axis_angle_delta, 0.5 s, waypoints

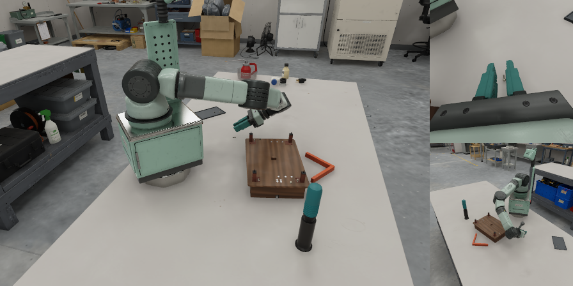R -90 383 57, -39 -76 -52, -89 46 1, 20. Camera 920 -245 697, -76 39 -52, 46 89 -2

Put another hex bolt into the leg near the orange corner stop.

position: 0.0 0.1 -3.2; rotation: -0.90 0.44 -0.02 10.3
